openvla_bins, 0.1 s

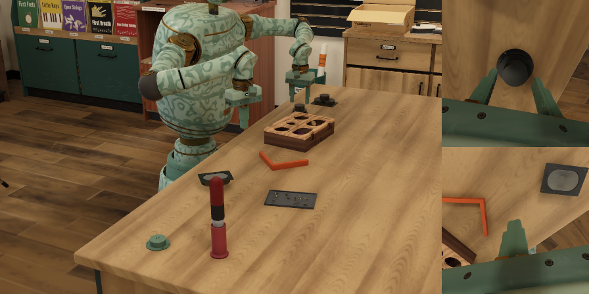R 74 -73 1974, 4 93 37, -86 22 -47, 0. L 327 -195 2562, 3 93 37, -88 -16 46, 56. Base. Camera 855, -3 -93 -38

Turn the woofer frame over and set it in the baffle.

128 128 128 128 128 128 0 128 128 128 128 128 128 130 128 128 128
